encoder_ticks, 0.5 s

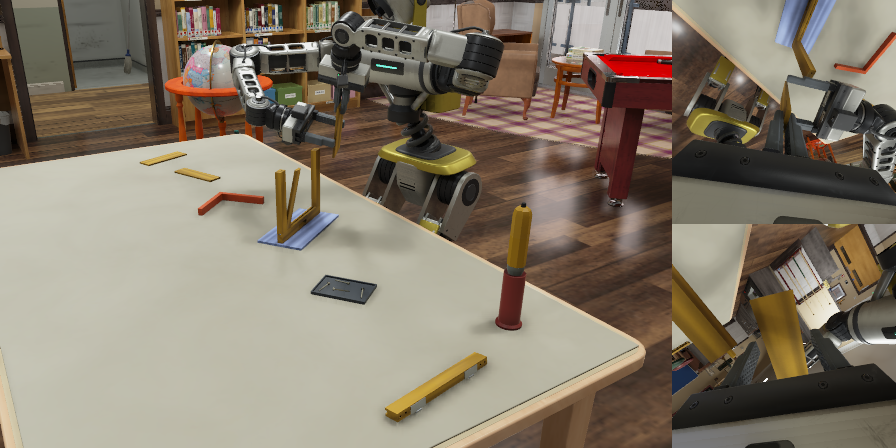R joints 89 37 -107 101 -7 56 100, 326 28 214, -52 83 -20, -82 -43 38, 72. L joints 110 41 -90 110 -51 81 -80, 341 64 286, -23 -36 -90, 53 -83 20, 5. Torso joints 359. Base. Camera 1366 1156 613, -63 -68 -39, -73 68 0
3058,2466,834,3194,1971,2686,3182,72,3301,2511,1021,3297,1466,2973,1140,5,359,0,0,2048

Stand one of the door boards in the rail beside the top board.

3061,2491,836,3167,1971,2740,3178,71,3301,2512,1021,3298,1466,2973,1140,0,359,0,0,2048
